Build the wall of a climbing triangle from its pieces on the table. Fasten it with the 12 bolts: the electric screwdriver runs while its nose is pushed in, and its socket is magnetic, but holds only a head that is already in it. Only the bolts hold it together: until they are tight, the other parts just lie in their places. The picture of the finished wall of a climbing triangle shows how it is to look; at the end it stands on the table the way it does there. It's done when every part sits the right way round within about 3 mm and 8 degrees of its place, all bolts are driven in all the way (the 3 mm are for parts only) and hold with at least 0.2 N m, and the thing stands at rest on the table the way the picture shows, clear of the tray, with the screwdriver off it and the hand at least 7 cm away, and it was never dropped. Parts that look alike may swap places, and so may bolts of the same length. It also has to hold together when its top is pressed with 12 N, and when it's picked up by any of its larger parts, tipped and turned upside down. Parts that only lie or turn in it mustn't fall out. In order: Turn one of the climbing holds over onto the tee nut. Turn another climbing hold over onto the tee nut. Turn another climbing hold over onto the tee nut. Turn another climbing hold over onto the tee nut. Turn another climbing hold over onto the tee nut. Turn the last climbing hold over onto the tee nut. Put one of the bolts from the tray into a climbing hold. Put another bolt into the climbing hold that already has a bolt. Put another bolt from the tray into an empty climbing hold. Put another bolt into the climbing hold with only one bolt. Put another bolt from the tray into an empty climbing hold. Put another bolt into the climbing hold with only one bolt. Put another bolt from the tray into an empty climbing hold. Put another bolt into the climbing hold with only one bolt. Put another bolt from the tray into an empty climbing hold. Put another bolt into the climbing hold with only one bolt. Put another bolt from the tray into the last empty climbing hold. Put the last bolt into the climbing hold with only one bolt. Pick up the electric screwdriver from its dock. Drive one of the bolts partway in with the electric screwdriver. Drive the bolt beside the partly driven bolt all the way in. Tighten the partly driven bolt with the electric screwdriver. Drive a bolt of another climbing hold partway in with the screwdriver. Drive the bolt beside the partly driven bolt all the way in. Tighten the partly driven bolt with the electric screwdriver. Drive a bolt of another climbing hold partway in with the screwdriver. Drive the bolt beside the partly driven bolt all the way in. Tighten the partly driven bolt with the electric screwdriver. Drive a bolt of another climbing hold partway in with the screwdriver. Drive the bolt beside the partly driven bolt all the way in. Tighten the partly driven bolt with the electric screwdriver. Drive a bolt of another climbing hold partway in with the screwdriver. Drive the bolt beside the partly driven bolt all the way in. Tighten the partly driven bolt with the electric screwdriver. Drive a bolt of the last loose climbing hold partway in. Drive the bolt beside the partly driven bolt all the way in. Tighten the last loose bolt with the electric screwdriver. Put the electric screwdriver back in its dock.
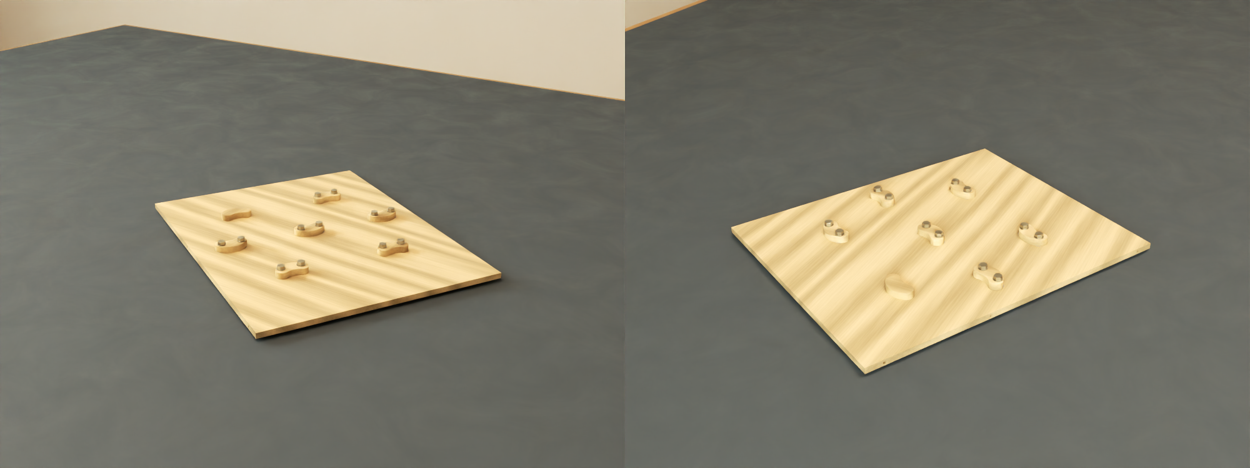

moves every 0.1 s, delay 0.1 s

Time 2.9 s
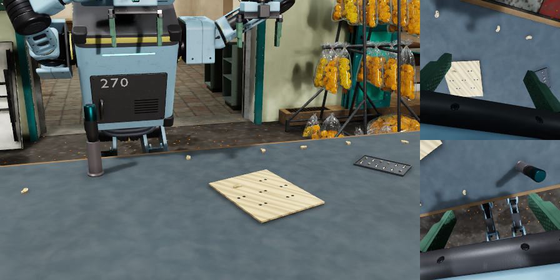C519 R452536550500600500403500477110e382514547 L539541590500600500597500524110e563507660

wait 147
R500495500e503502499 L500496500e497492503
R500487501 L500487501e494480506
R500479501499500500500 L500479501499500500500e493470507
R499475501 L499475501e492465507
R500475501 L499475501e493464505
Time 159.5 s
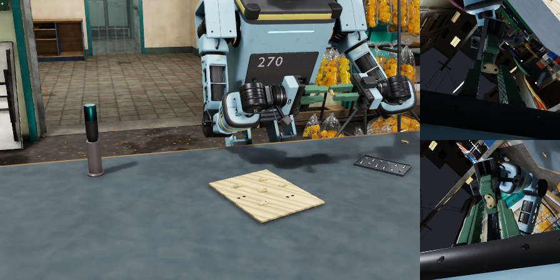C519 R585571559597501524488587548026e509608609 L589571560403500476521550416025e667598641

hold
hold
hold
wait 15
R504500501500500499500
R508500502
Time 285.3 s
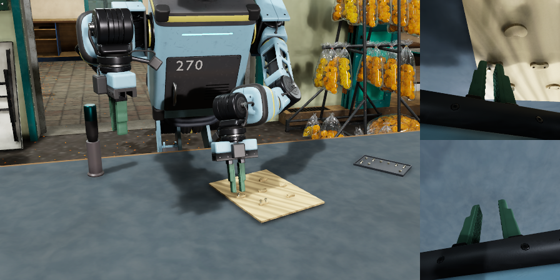C519 R452572473500600499549499413026e428538544 L519621505509595469597499524012e558577586

L509489505498495503500
L518492510497491507500
L528494515495486511500
L535496520494482513500
L539496522494480515500
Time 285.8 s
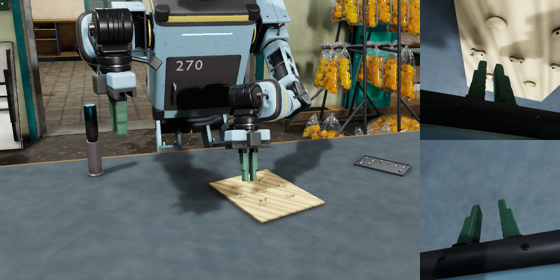C519 R452572473500600499549499413026e428538544 L528617510503593464591513540012e567583591

L541495524495479516500e536523536
L541496524495479517500
L541497524496480517500
L541499523497480518500
L540499523497480518500
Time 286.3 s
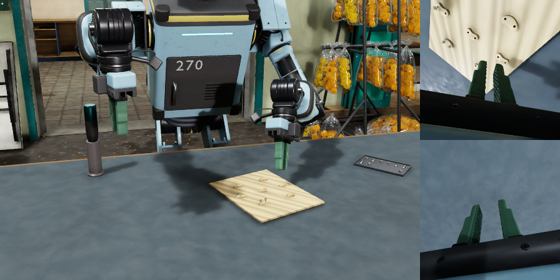C519 R452572473500600499549499413026e428538544 L553615525488587453556545570012e587598615

L540500524497481519500
L540500524498482519500
L540499524499482520500
L541499524500482520500e511506539
L543501525501482521500
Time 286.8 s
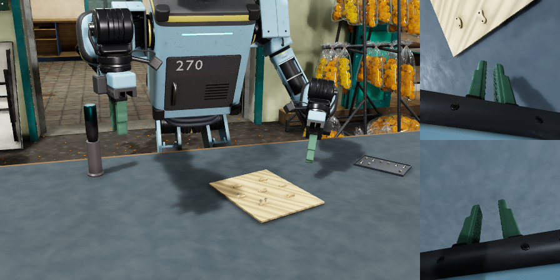C519 R452572473500600499549499413026e428537544 L575614538475579444508559580012e595604638

L543501525501483521500
L543503524501483521500
L543503524502484522500
L541503524503485522500
L541503524503485522500
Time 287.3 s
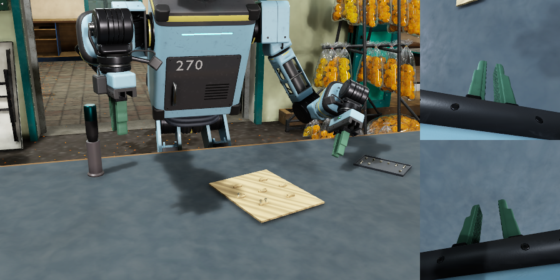C519 R452572473500600499549499413026e428537544 L597615550464569437464552578012e596606652

L541503524504486523500
L541503524505487523500
L540503523505487523500
L537504522505488522500
L534504520505490520500
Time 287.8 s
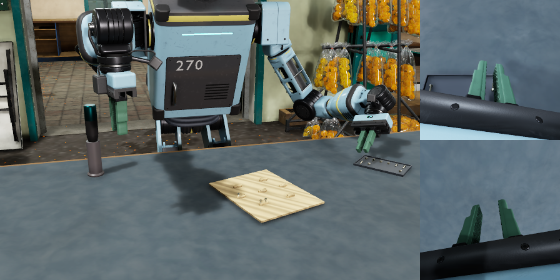C519 R452572473500600499549499413026e428537544 L621617564453556432426518565012e599604659

L528505516504493516500
L519507511503495510500
L511508506502497506500
L504510502
L501509499
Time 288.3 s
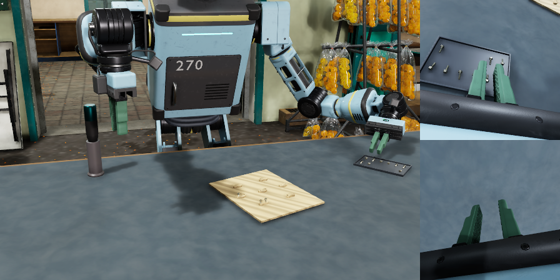C519 R452572473500600499549499413026e428537544 L630620569449550430419500559012e601602659

L500507499
L500505500
hold
hold
hold
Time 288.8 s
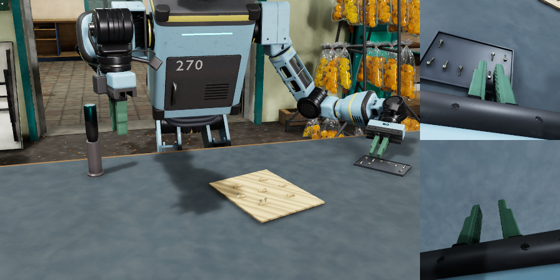C519 R452572473500600499549499413026e428537544 L630623569449550430419500559012e601603658

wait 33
L499503501501501500500
L499506502501502500500
L499507501
L499506500
L500504500
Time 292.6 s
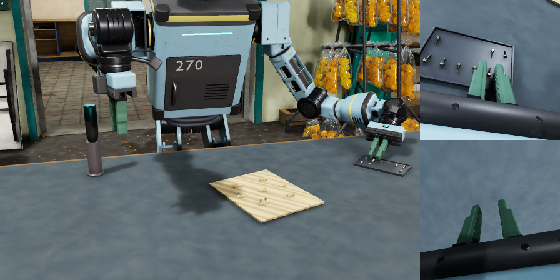C519 R452572473500600499549499413026e428537544 L630625570448550431421500561012e601602658

L500502500500500500497
hold
L500501500500500500497
hold
hold
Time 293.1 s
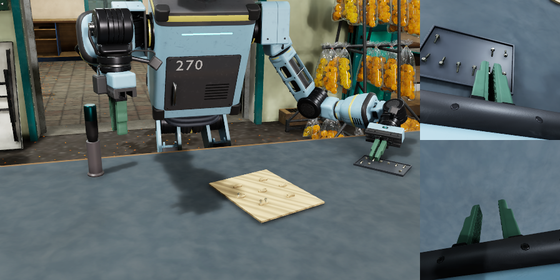C519 R452572473500600499549499413026e428537544 L630625570447550431421500561006e601602658

hold
hold
hold
hold
Le503498504
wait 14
L500498501
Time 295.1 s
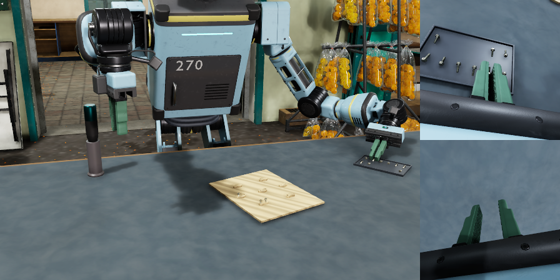C519 R452572473500600499549499413026e428538544 L630625570447550431421500561006e602602659

L500494501
L500489500
L498487499500501499500
L494487495498503496500
L488488491496505491500
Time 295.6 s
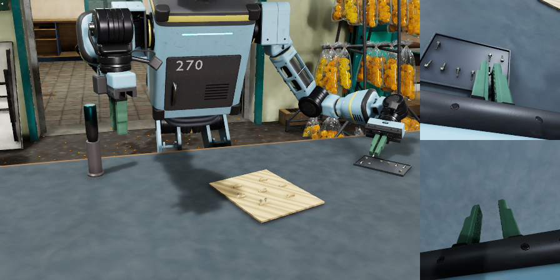C519 R452572473500600499549499413026e428537544 L629620569448551432422503562006e603601660

L477491484494509485500
L467493479493512479500
L461493477492515476500
L459493477491517475500
L459493476491519475500
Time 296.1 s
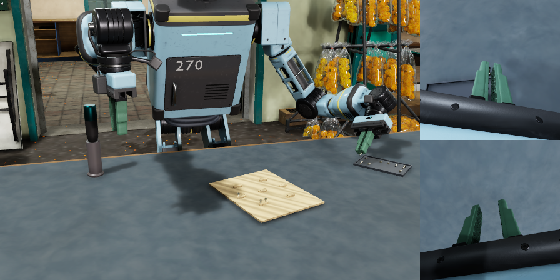C519 R452572473500600499549499413026e428537544 L613616559453560435443535574006e600603659

L459493476492519475500
L459494476492519476500
L459495475493520476500
L459495475494522477500
L459496475494522477500
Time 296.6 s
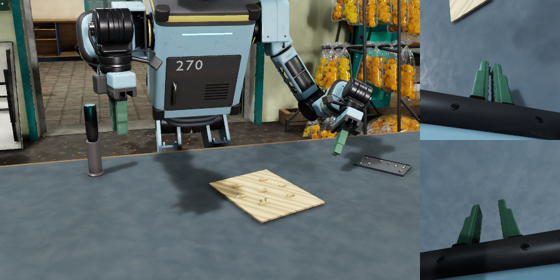C519 R452572473500600499549499413026e428537544 L588613545461572443502563578006e601602647

L459499476494522477500
L459500476495523478500
L459500476496524479500
L460501476496524479500
L459502476497524480500
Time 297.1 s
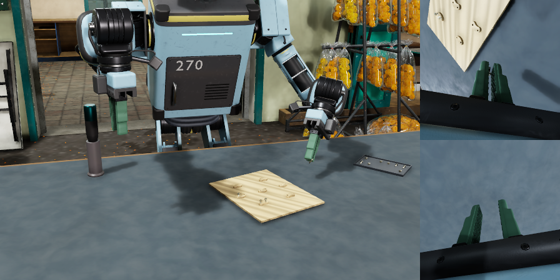C519 R452572473500600499549499413026e428537544 L566613531470582451559556558006e599598627

L459504475498525480500
L458505475498526481500
L458505476498526482500
L458504476499527482500
L459504476500527482500
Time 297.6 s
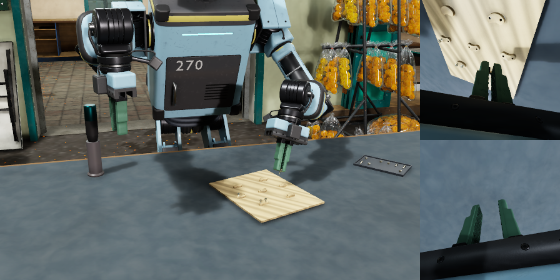C519 R452572473500600499549499413026e428537544 L543615518480590460594529516006e588590605

L461504477500526484500
L465505479501525486500
L472505484501521488500
L479505489500515491500
L487506493500509495500
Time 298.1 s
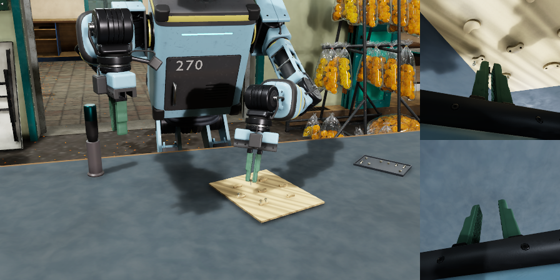C519 R452572473500600499549499413026e428537544 L525618508488594468597504475006e573579589

L494507496500505498500
L498507498
L499506500
L499505500
L499504500
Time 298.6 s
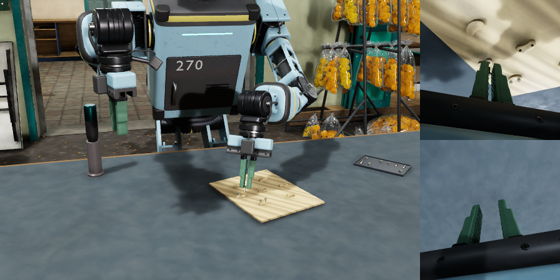C519 R452572473500600499549499413026e428538544 L523622507489594469596502471006e571579589

hold
L500501501
hold
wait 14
L500501499
L500502499
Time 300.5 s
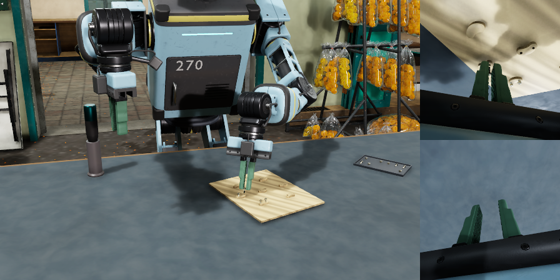C519 R452572473500600499549499413026e428537544 L523622507488594469596502471006e570580589

L499502500
L500503500
L500503500
L500502500
L500502500
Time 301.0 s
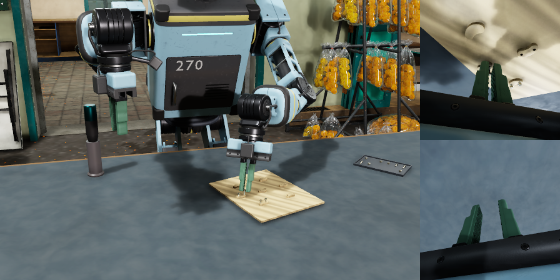C519 R452572473500600499549499413026e428537544 L523624507489594469596502471006e570580589

L500504500
L500500500
hold
hold
hold
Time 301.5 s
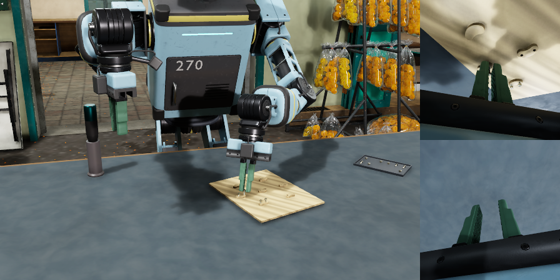C519 R452572473500600499549499413026e428538544 L523624507489594469596502471006e570580589

hold
hold
hold
hold
hold
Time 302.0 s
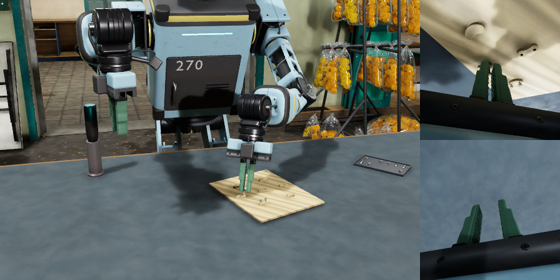C519 R452572473500600499549499413026e428537544 L523624507488594469596502471006e570580589

L500501500
hold
hold
L500501500
L499501501
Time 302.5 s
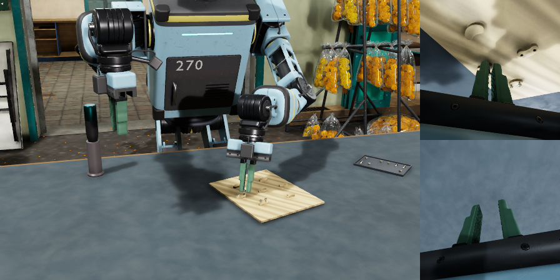C519 R452572473500600499549499413026e428537544 L523624507489594469596502471006e570580589

hold
hold
hold
hold
hold
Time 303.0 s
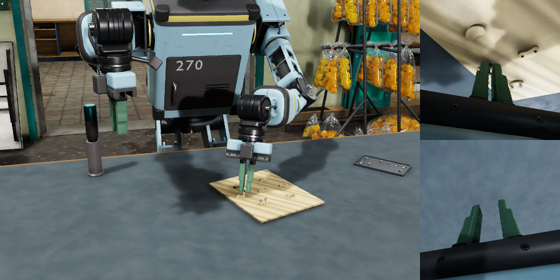C519 R452572473500600499549499413026e428537544 L523624507488594469596502471006e570580589

Le494506503
hold
hold
hold
hold
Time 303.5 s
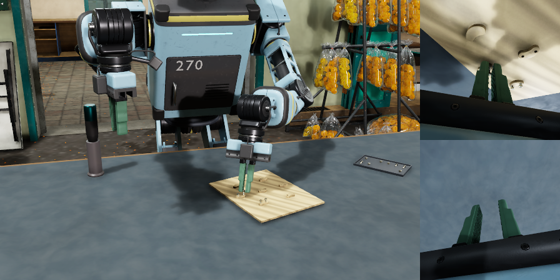C519 R452572473500600499549499413026e428538544 L523624507488594469596502471006e569582590

hold
hold
hold
hold
hold
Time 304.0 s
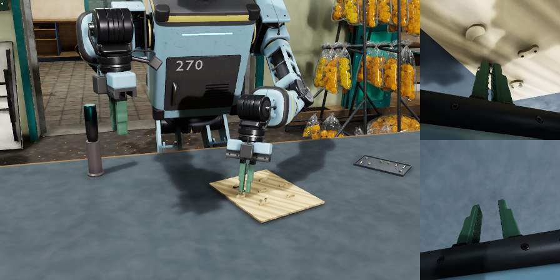C519 R452572473500600499549499413026e428538544 L523624507488594469596502471006e569582590

hold
hold
hold
hold
hold
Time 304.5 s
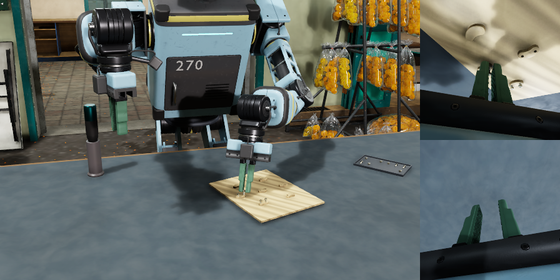C519 R452572473500600499549499413026e428538544 L523624507488594469596502471006e569582590

hold
hold
hold
hold
hold
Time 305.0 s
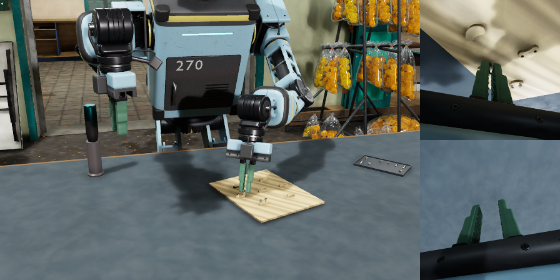C519 R452572473500600499549499413026e428538544 L523624507488594469596502471006e569582590

hold
hold
L501501500
L501502500
hold
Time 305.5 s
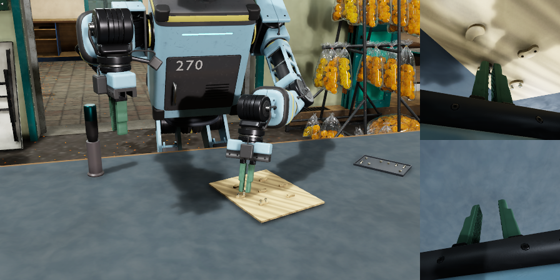C519 R452572473500600499549499413026e428538544 L523624507488594469596502471006e569582590

L500501500
hold
hold
hold
hold
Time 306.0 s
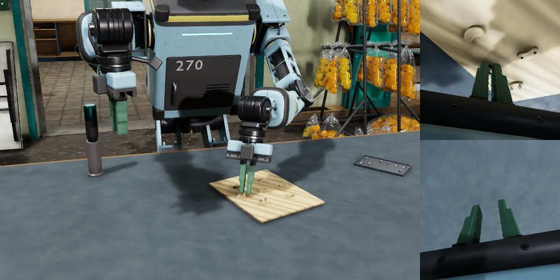C519 R452572473500600499549499413026e428538544 L523625507488594469596502471006e569582590

Le496504502
hold
hold
L500500500
hold
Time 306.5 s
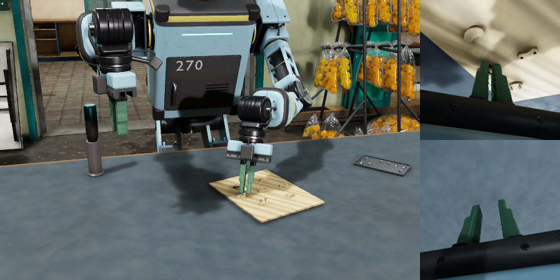C519 R452572473500600499549499413026e428538544 L523625507488594469596502471006e568583591

hold
hold
hold
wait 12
L500500500500500500506
hold
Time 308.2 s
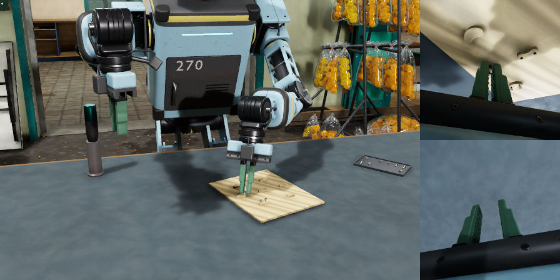C519 R452572473500600499549499413026e428538544 L523625507488594469596502471006e568583591

hold
hold
L500499500
L500497500
L500494500
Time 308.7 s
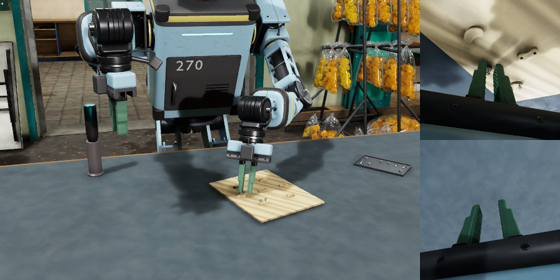C519 R452572473500600499549499413026e428538544 L523625507489594469596502471012e568583591

L500491501
L502488501500499501500
L508489503500495502500
L515491507499491505500
L526493511499485509500
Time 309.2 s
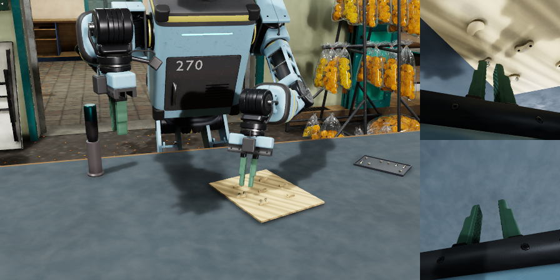C519 R452572473500600499549499413026e428538544 L525620508488594468597504474012e569583591

L535494515499479512500
L541495517499475514500
L543496519500474516500
L544496519500474517500
L544496519501475518500e523515535
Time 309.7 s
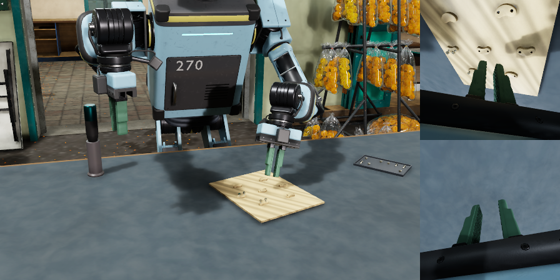C519 R452572473500600499549499413026e428538544 L544616516480590460596527513012e583592605

L544496519502475518500
L545497519502475518500
L545497519502476519500
L545497520503476520500
L544498519503476520500
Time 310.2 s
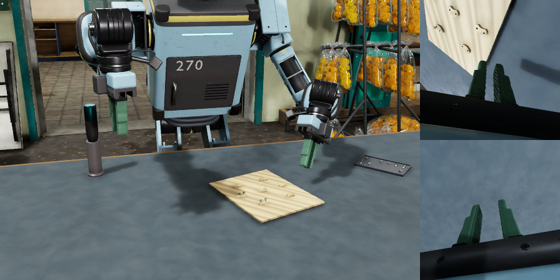C519 R452572473500600499549499413026e428538544 L571614528470582451560556557012e594601627

L544500518504477520500
L544501518505478521500
L545502518505479522500
L544504519505479522500
L544504520506479522500
